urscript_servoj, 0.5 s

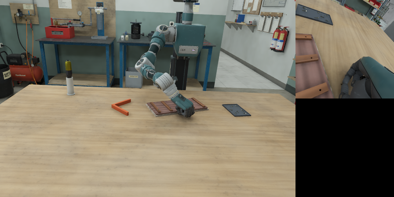R joints 54 23 -45 58 81 -70 -44, 649 -67 -3, -11 12 -99, 47 88 5, 0, tips 17 39 106, 19 52 108, 6 44 68, -10 41 61, -22 40 55. Torso joints 608. Base. Camera 1688 -298 527, -92 3 -38, 1 100 4
servoj([0.9453, 0.4007, -0.7767, 1.0198, 1.4093, -1.2192, -0.7656])
rq_move(255)
set_thumb([0.017, 0.039, 0.106])
set_index([0.019, 0.052, 0.108])
set_middle([0.006, 0.044, 0.068])
set_ring([-0.010, 0.041, 0.061])
set_little([-0.022, 0.040, 0.055])
set_torso([0.608])
set_base([0.000, 0.000, 0.0000])

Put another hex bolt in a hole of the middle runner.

servoj([0.9143, 0.5476, -0.8189, 1.4465, 1.1959, -1.1476, -0.6315])
set_thumb([0.018, 0.041, 0.105])
set_index([0.019, 0.051, 0.107])
set_middle([0.006, 0.044, 0.070])
set_ring([-0.010, 0.041, 0.062])
set_little([-0.021, 0.039, 0.056])
